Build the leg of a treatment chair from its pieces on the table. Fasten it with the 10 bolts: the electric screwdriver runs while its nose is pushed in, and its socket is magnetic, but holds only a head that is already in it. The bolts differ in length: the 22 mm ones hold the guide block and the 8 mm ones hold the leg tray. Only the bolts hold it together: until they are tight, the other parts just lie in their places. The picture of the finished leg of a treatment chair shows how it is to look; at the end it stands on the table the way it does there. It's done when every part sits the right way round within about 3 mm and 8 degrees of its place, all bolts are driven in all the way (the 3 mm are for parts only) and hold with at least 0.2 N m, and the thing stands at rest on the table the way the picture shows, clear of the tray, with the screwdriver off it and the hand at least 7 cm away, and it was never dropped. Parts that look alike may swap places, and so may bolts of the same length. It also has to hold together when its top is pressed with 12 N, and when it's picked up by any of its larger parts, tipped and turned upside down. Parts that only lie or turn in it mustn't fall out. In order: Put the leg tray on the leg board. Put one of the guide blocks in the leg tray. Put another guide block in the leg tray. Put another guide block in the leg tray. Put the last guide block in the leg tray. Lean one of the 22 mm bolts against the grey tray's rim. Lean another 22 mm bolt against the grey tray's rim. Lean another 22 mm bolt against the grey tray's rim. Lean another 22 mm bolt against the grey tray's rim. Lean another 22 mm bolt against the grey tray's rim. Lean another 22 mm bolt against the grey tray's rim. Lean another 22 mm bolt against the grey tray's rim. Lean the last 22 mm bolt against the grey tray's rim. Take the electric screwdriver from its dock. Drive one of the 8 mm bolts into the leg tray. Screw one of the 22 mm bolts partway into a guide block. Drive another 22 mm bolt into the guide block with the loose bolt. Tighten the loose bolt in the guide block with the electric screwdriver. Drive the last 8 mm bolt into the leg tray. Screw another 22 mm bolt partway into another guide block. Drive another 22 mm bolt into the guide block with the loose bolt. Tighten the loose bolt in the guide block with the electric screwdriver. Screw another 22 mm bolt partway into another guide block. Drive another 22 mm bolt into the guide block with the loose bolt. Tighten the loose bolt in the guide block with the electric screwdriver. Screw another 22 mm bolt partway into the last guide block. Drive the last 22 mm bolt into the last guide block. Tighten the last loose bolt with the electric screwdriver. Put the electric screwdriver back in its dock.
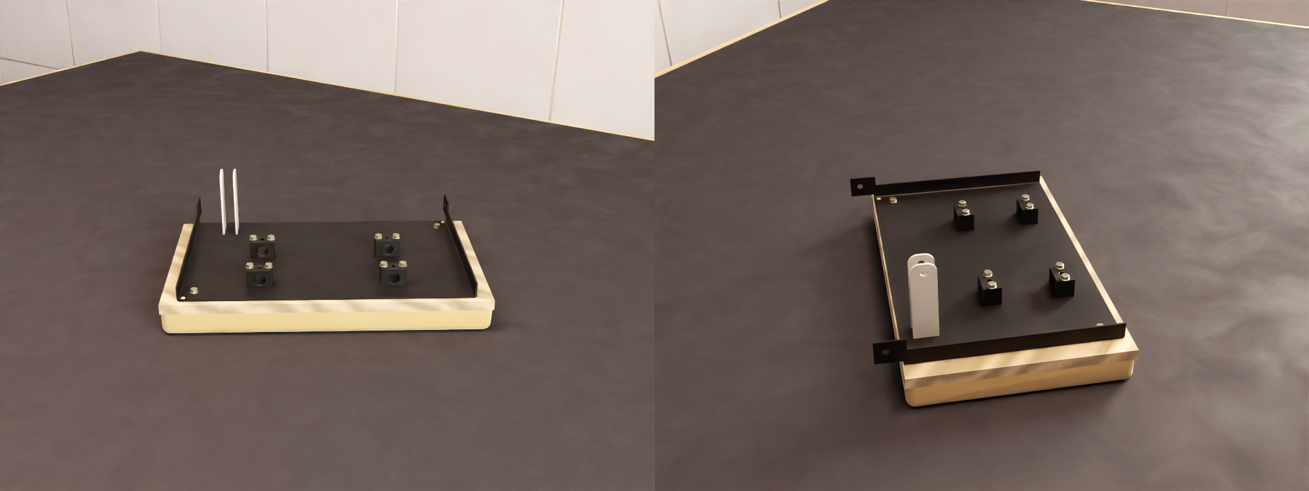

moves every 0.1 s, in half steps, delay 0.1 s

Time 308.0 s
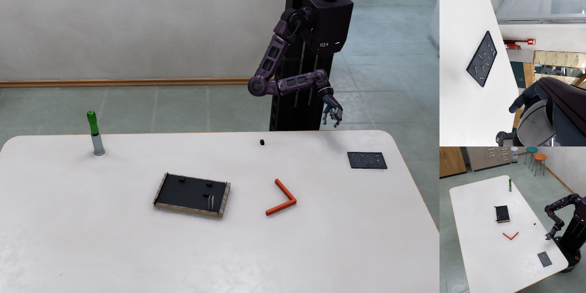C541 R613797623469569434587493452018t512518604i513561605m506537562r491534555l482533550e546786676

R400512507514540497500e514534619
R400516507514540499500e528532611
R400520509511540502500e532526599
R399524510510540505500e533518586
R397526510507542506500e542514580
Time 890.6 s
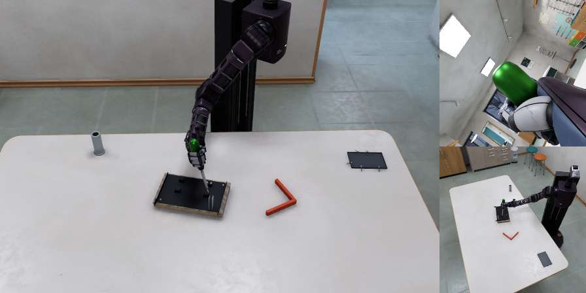C541 R494776548568458440430487430000t530554586i517531558m505530558r492526553l482526552e491784655

R503502503
R505504502l501508487
R505506502
R504504500
R503502501
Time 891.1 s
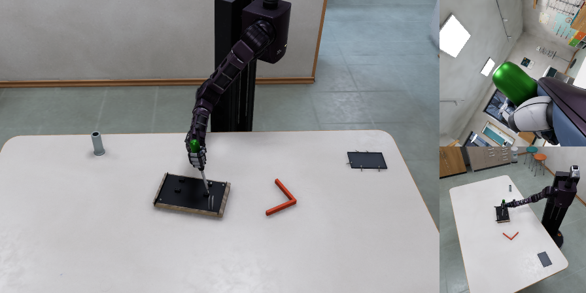C541 R494777548568458440430487430000t530554586i517531558m505530558r492526553l482526552e491785655

R503500501r498511495
hold
R503500501
Rr499510493l500508487
R501500504
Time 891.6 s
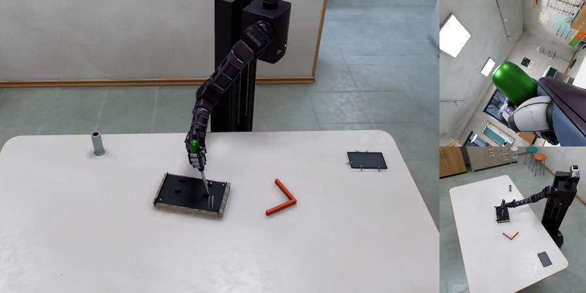C541 R494778548568458440430487430000t530554586i517531558m505530558r492527555l482526552e491785655

hold
R500500504
hold
R501500502
hold
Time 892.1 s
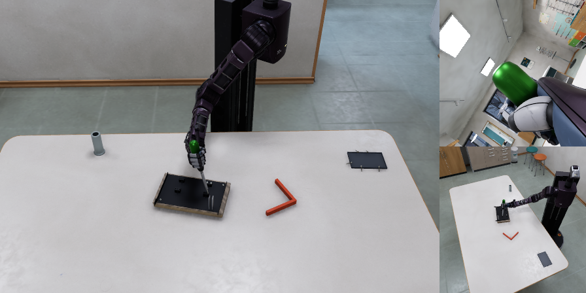C541 R493778548568458440430487430000t530554586i517531558m505530558r492527555l482526552e491785655

hold
Rr499510492
hold
Re473478498
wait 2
Rm499510492
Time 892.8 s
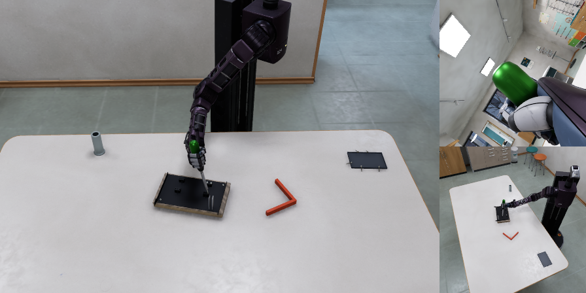C541 R493779548568458440430487430000t530554586i517531558m505530558r492526554l482526552e488782655

hold
Rr499510492
hold
hold
hold
Rm500510492
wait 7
R507498497503500503500
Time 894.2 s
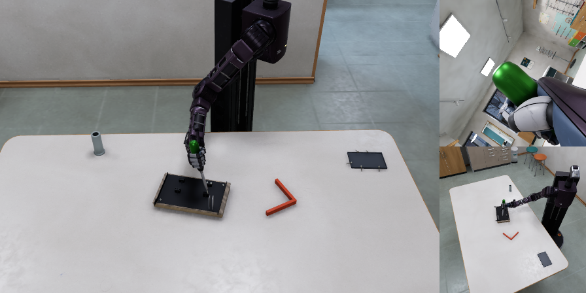C541 R493779548568458440430487430000t530554586i517531558m504529557r492526554l482526552e488782655

R512498493505500507500
R520498486509500512500
R524500480514500514500
R528500474517500517500
R532504472519500521500
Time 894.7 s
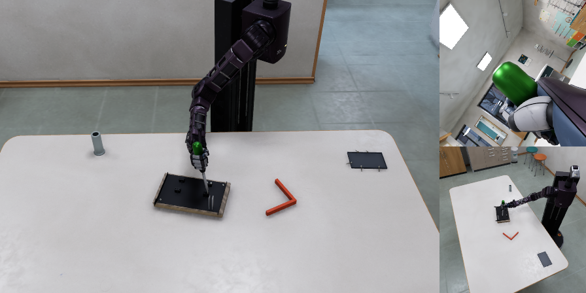C541 R497779545571467438431487429000t530554586i517531558m504529557r492526554l482526552e487781654

R532506472517500521500
R531510475517500521500
R525510482515500516500
R519508488511500511500
R510506494
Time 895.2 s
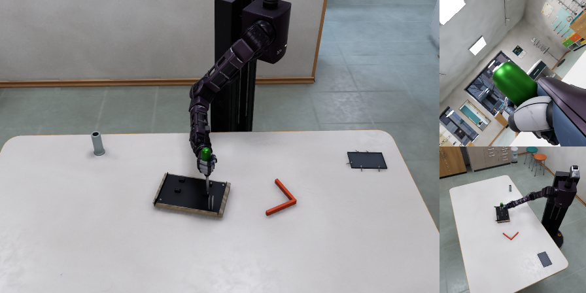C541 R503783539574486434433487427000t530554586i517531558m504529557r492526554l482526552e485779651

R506502498501500504500
hold
R503498501
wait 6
Rm500511493
hold
hold
Rr498509492
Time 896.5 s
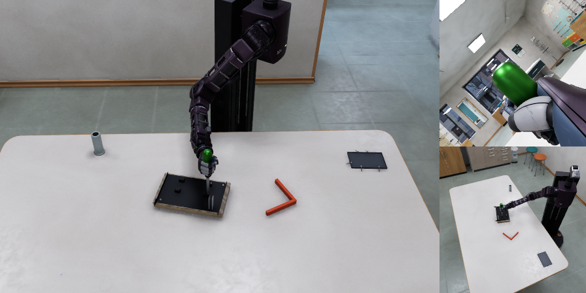C541 R503784539574488434433486427000t530554586i517531558m505530558r492526554l482526552e485779650

hold
R503500501
R503500503
R503502503i501508487m500510492
hold
Rr499510492
hold
R502500499i501508488
hold
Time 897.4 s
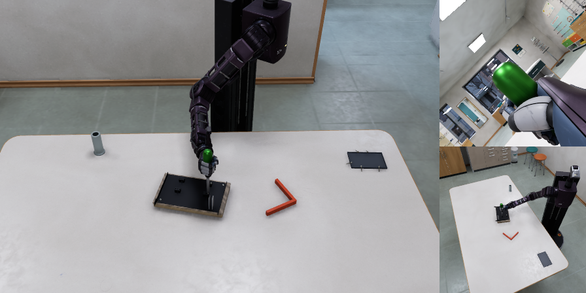C541 R503784539575488434433486427000t530554586i517531557m505529557r492526554l482525552e485779650

hold
Rr499510492
hold
R503498501i500508488
hold
hold
Re490490497
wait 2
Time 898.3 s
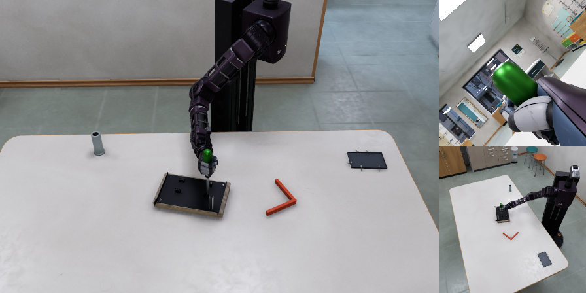C541 R503784539574488434433486427000t530554586i517531558m505529557r492526554l482525552e485779650

hold
Rm499511493
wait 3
R503500501
hold
Rm500510492
hold
Re495494498
hold
hold
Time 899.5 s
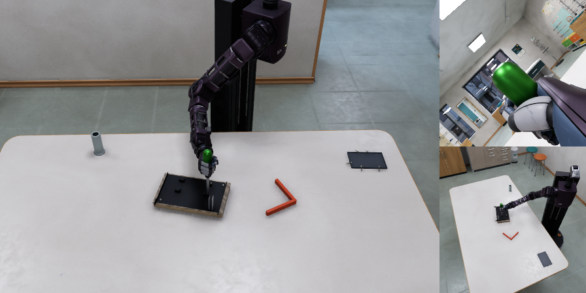C541 R503784539574488434433486427000t530554586i517531558m505529557r492526554l482525552e484778650

Rr499510493
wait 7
Rr499510492
hold
hold
R503502501
R503504501
R504504500
R504504499
R504506499
hold
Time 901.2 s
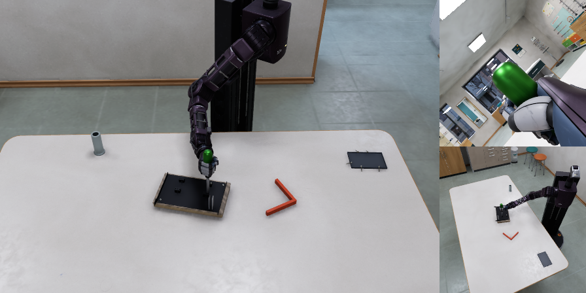C541 R503784539575489434433486427000t530554586i517531558m505529558r493526554l482525552e484777650

hold
hold
R503504501
R503506501
R502506499i500509489
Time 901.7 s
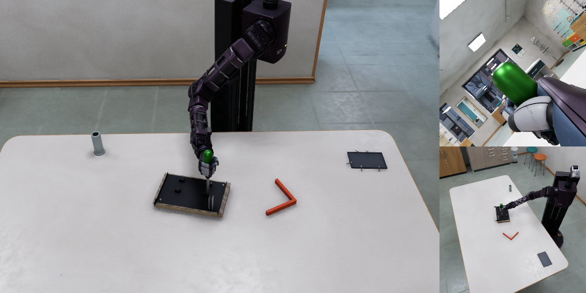C541 R503785539575489434433486427000t530554586i517531558m505529558r493526554l482525552e484777650

hold
R504504499
hold
R504504500
hold
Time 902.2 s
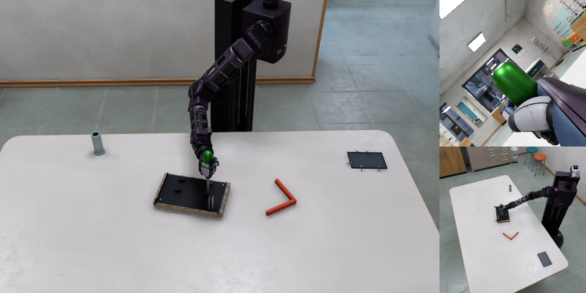C541 R504785539575489434433486427000t529554586i516531558m505529558r493526554l482525552e484777649

R503504503
R501506504i501508488
Rr498510492
R500504500
hold
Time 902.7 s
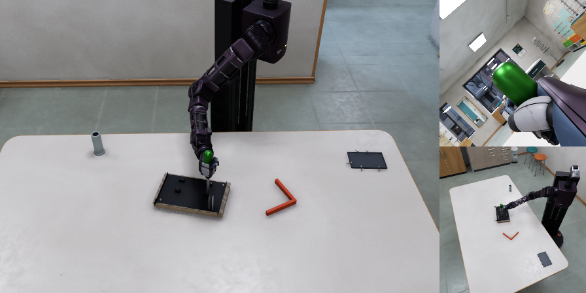C541 R504785539575489434434485427000t529554586i517531558m505529558r492526554l482525552e484777650

R502506499
hold
hold
hold
hold
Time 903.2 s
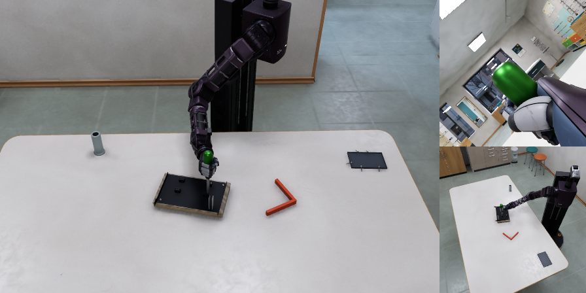C541 R504786539575489434434486427000t529554586i517531558m505529558r492526554l482525552e484777649

hold
hold
hold
hold
Rr499510492
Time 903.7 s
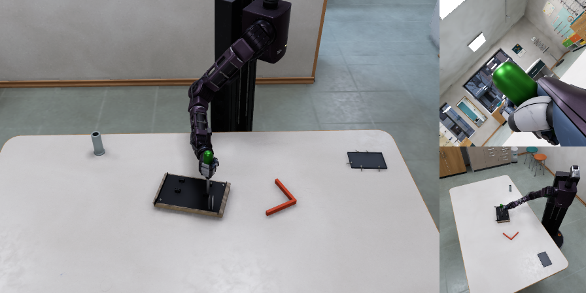C541 R504786539575489434434486427000t529554586i517531558m505529558r492526554l482525552e484778649

hold
R503500501501498497500
R501494504501494497500m499511493
R501490504499492498500
R501490504
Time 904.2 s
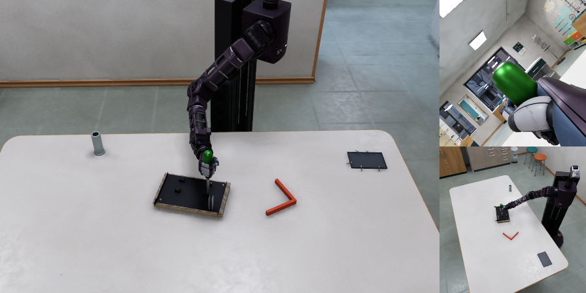C541 R504785539576489436435486425000t530554586i517531558m504530558r492526554l482525552e483776649

R503484503
R503480503
R503482503
Ri500508488m500510492
hold
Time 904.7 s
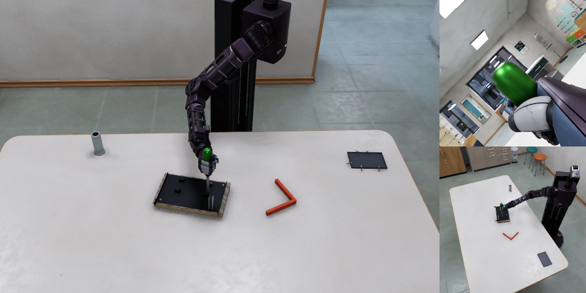C541 R504782540577488437436486424000t530554586i517531558m504530558r492526554l482525552e481775650

hold
hold
hold
hold
hold
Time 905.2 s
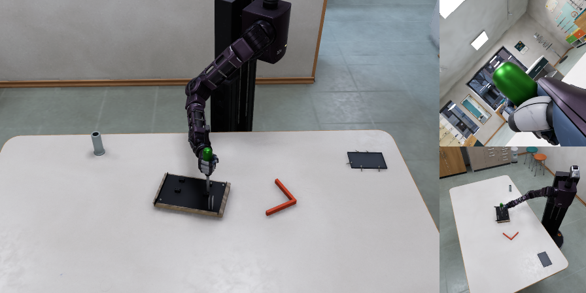C541 R504782540577488437436486424000t529554586i517531558m504529558r492526554l482525552e481775650

hold
Rm500511493
hold
hold
hold
hold
Rm500510492r499510492
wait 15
Ri501508488
hold
hold
hold
Rl500508488
hold
hold
hold
hold
hold
Ri500508488
Rm499510492
hold
hold
hold
hold
hold
hold
hold
hold
hold
hold
hold
hold
Rm500511493
Rl501508487
hold
hold
Rm500510492
hold
hold
hold
hold
hold
hold
hold
Ri501508488l500508488
hold
hold
hold
hold
hold
hold
hold
hold
hold
hold
hold
Ri500508488
hold
hold
hold
hold
hold
hold
hold
hold
R513488501505498502500
R530476501513498501500
R556470502522496502500
R579474504533494502500
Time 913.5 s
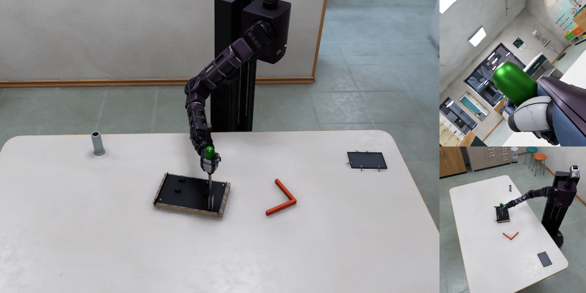C541 R507780540578491438437490423000t530554586i517531558m505529558r492526554l482526552e480774650

R596482503537490503500
R605488504542490503500
R605494504542490503500
R603494505542492503500e514498454
R605496506542490503500
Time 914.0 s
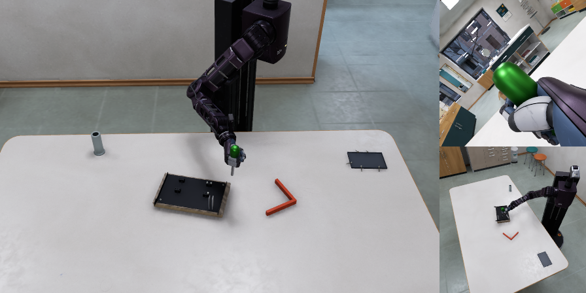C541 R530777541582511444442516420000t530554586i517531558m505529558r492526554l482526552e482775647

R609500509540490504500
R614504511540490504500
R618504510537492503500e535488420
R618504510535492501500
R616506511533492502500m499510492
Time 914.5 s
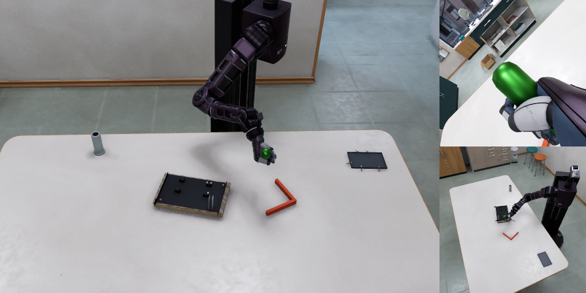C541 R557778544585528456448541425000t530554586i517531558m505529558r492526554l482526552e489774632

R613508514530492501500
R614506516527492502500e558480428
R614510518524492501500
R611512521522492500500l500508487
R611518525518494497500
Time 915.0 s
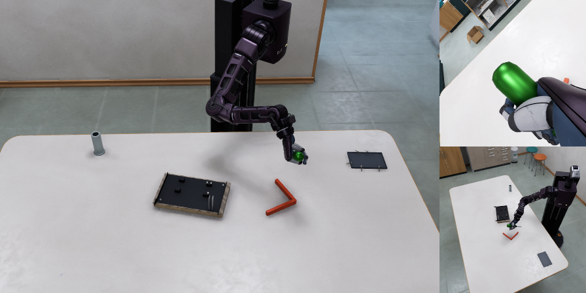C541 R584781548588537469452557433000t530554586i517531558m504529557r493526553l482526552e503771614

R610518530516494496500
R612522534513494495500e584520484
R610524534510496494500
R611528536510496492500m500511493
R612530540507496491500r498510494
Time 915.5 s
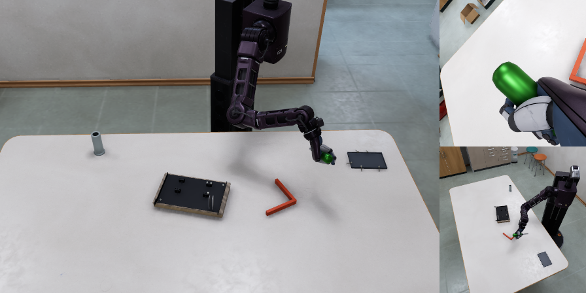C541 R611786555590536476457566439000t530554586i517531558m504529557r493526553l482526552e523775608

R613532542506496489500
R611532543504498488500e585526525
R609532543503498486500
R606532547503498486500i501508487r499511495
R604534547502498484500
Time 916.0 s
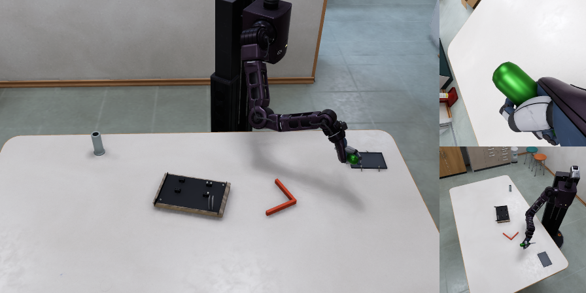C541 R638793564594528479465573441000t530554586i517531558m504530558r492526553l482526552e544782613

R602534548501500485500
R602540548500500483500
R601544549500500483500e574502546
R596546548500498483500
R589542547500498483500
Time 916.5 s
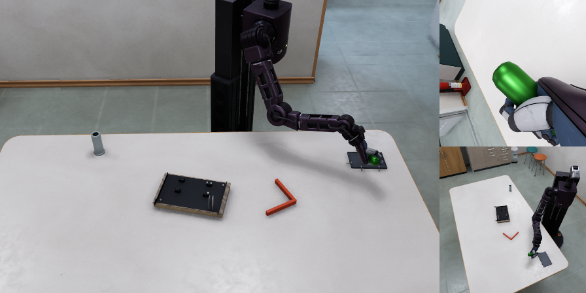C541 R663802574597515480476577441000t530554586i517531558m504530558r492526553l482526552e563784623

R566542543501498487500
R538540537501500491500m500510492
R514528525
R502514516500500500500
Rl501508487
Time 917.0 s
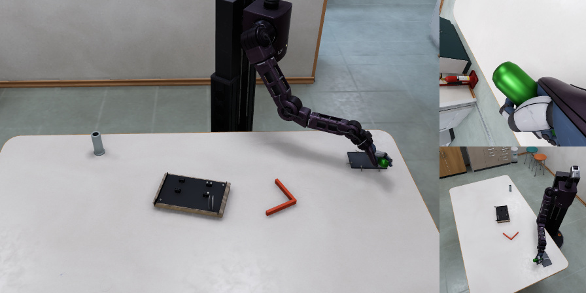C541 R675811582598507481483579441000t530554586i517531558m505529558r492526553l482526552e575783631

Ri500508487r499511495
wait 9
Rr498511495
Rl500507487
hold
hold
hold
hold
R500500504r499510493
R498502505
R498504507
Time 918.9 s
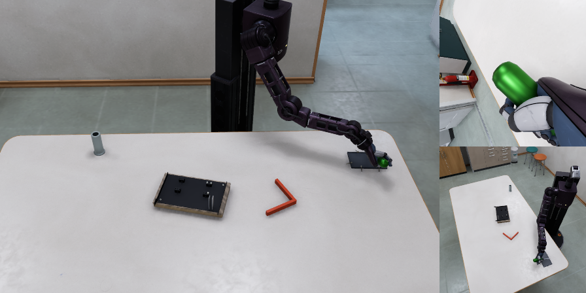C541 R675811582598507481483579441000t530554586i517531558m505529557r492527554l482525552e575784632

R499502509l501508486
R499500509
R499498509i500508488
hold
hold
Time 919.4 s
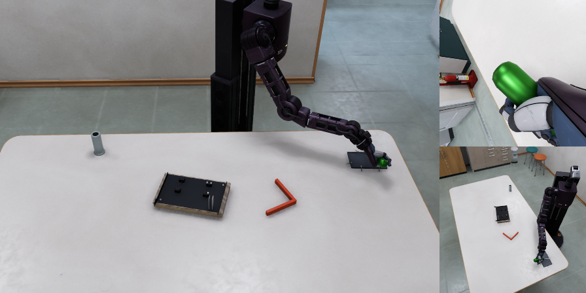C541 R674812584598507481483579441000t530554586i517531557m505529557r492526554l482525552e575784633

R500500504
Rr499510493
R499502503l500508487
Rm499511493
hold
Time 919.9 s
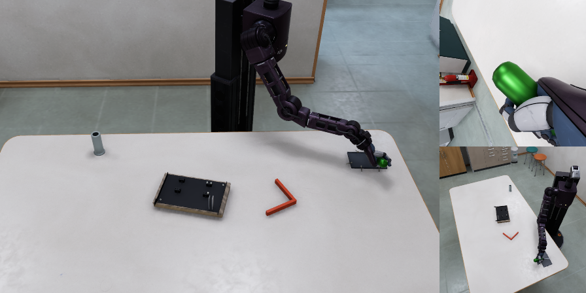C541 R674813583598507481483579441000t530554586i517531558m505529557r492526554l482525552e575784633

R501498502
hold
hold
R499498503m500511493
hold
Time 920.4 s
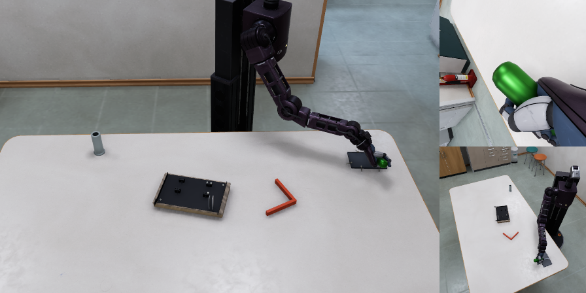C541 R675813584598507481483579441000t530554586i517531558m505530558r492526554l482525552e575784633

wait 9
Rr499510492
Rl501508487
R498494501
R499488498
R499482496
R499478496r498511494
R499480496
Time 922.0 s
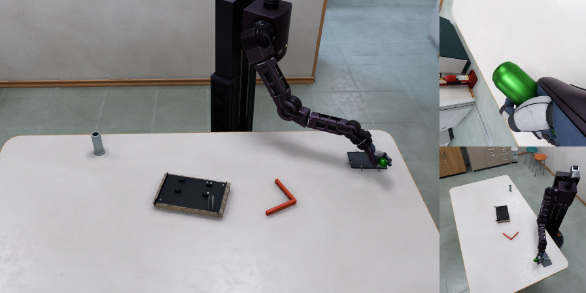C541 R674811583598507481483579441000t530554586i517531558m505530558r493526553l482525552e575784633

Rm500510492
Rr499511495
hold
hold
hold
Rl500508487
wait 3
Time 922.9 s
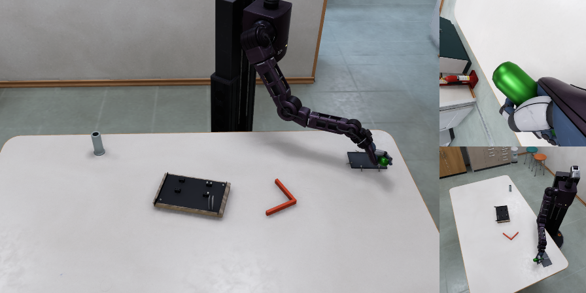C541 R674810582598507481483579441000t530554586i517531558m505529557r493526553l482525552e574784632

hold
hold
Rr498511495
hold
hold
hold
hold
hold
hold
Rm499511493r499510493
hold
hold
hold
hold
hold
hold
Ri501508488m500511493
hold
Rr499510493
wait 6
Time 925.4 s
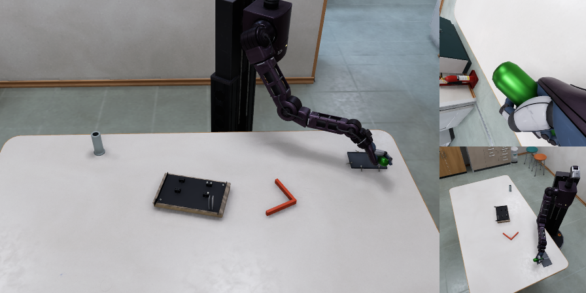C541 R674810582598507481483579441000t530554586i517531558m505530558r492526554l482525552e574784632

Rm500510492l501508488
hold
hold
hold
Ri500509488r499510492
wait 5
Rr499511494l500508487
hold
hold
hold
hold
Rr498511495
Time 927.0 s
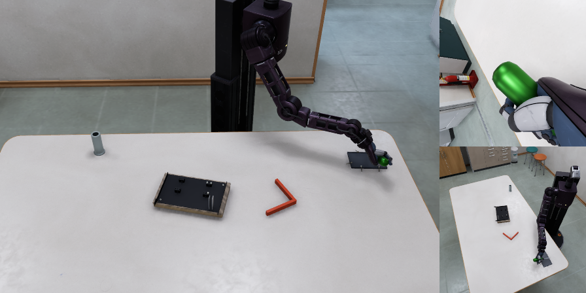C541 R674810582598507481483579441000t530554586i517531558m505529557r492526553l482526552e574784632

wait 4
Rm499511493
hold
hold
Rr499510493
hold
hold
hold
Rm500511493
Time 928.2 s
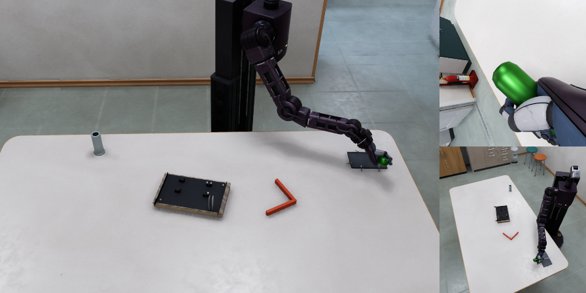C541 R674810582598507481483579441000t530554586i517531558m505530558r492526554l482526552e574784632

hold
hold
hold
Rm500510492
Rr499510492
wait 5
R496494501
R479484495
R454474488501502502500
R426470480501502504500
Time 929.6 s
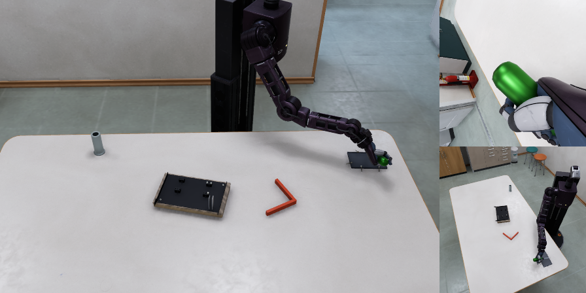C541 R673809582598507481483579441000t530554586i517531558m505529557r492526554l482526552e573785632

R404468473501502504500e423528489
R391468469500504504500
R388470466500504504500
R390474470497504503500
R390476472497504503500
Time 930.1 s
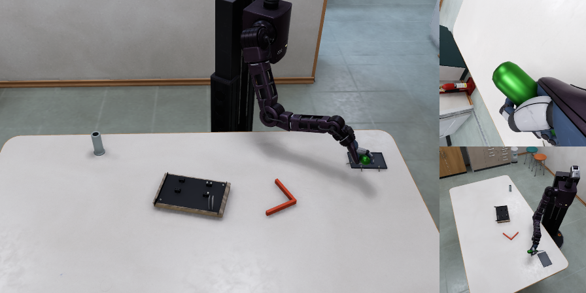C541 R651802575597510478479579442000t530554586i517531558m505529557r492526554l482526552e555790629

R388476473495504504500e402500480
R392476471493504503500
R391476469491504504500
R393476469491504504500e405484488
R393476467489506504500
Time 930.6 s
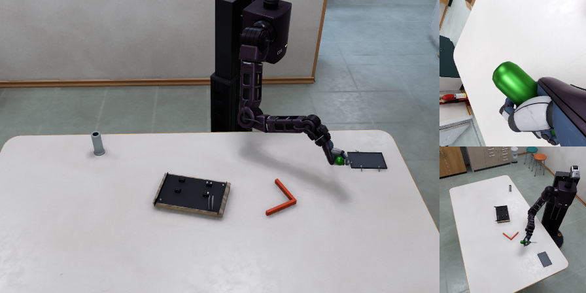C541 R624797568596511474475575439000t530554586i517531558m505529557r492526554l482526552e532791625

R390478466487506505500e403472493
R389476468485506506500
R390474472483506507500
R390476472483506507500
R392478471481506507500e419464517
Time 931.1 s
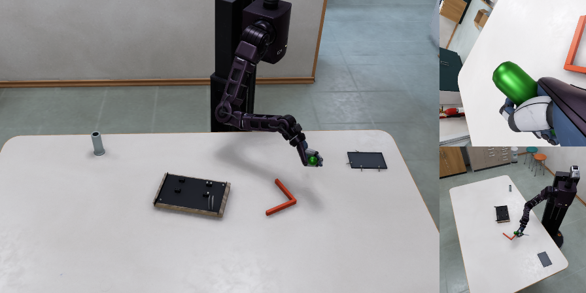C541 R598792559594512469469568433000t530554586i517531558m505529557r492526554l482526552e510785625

R393480469480508510500m499511493
R393480469478508511500
R393482469477508511500e437466527
R392480471477508513500m500511493
R395480472476510516500
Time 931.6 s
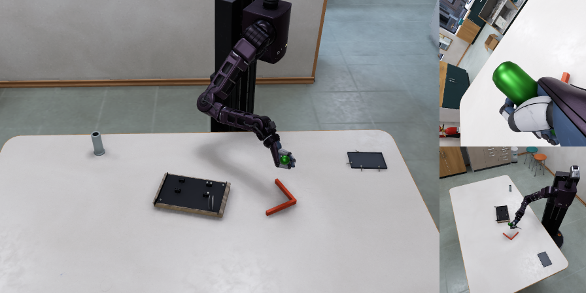C541 R571788551591513462461553425000t530554586i517531558m504529558r492526554l482526552e492776631

R395480474474510516500
R395484472472510517500e461476532
R394484470473510519500
R393484469472512522500
R393484469472512522500
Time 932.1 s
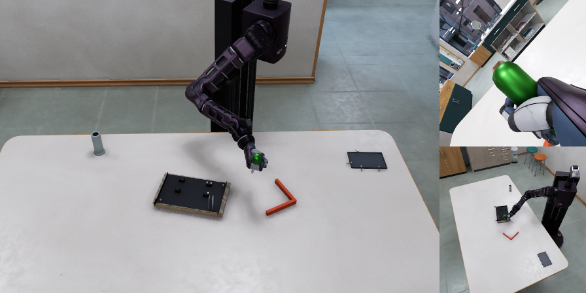C541 R545784543586516452450529419000t530554586i517531558m505529558r492526554l482526552e481769638

R392486471471512524500
R393488473471512524500
R400488475472512526500
R409492475475512525500
R438508483483508517500
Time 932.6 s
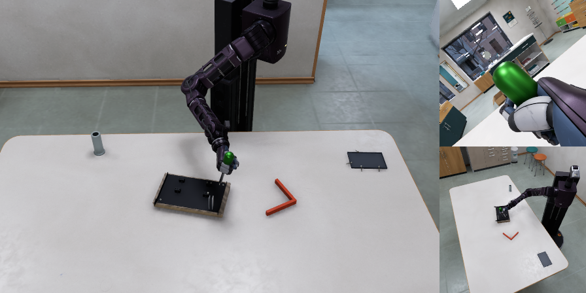C541 R518782535578519440440499420000t530554586i517531558m505529558r492526554l482525552e477767643

R467522492491506510500
R490518497
R500506500499502503500l500507487
hold
hold
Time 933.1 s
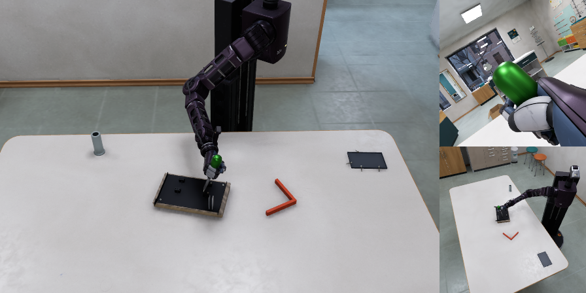C541 R508785532574520436437487424000t530554586i517531558m505529558r492526554l482525552e479770643

hold
hold
hold
hold
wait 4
R503500501
